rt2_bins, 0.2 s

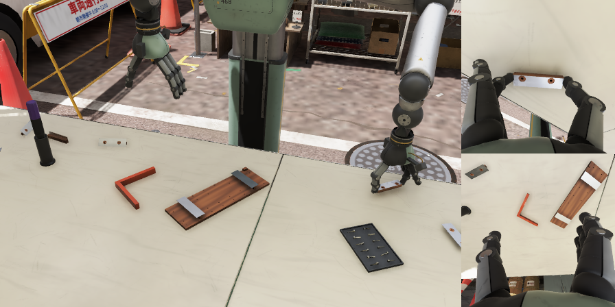R 576 -115 319, 0 0 -100, 0 100 0, 126, tips 0 -75 145, 23 74 147, 0 74 147, -23 74 147. L 423 543 31, -1 1 -100, 63 -78 -1, 81, tips 0 51 145, 23 -86 142, 0 -48 147, -23 -86 142. Base. Camera 1524 389 808, -80 -24 -56, -30 96 1

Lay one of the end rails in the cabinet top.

0 128 128 128 128 128 128 0 128 128 128 128 128 128 128 128 128 128 128 128 128 127 136 128 128 128 120 128 128 128 128 128 128 128 128 128 128 128 128 128 128 128
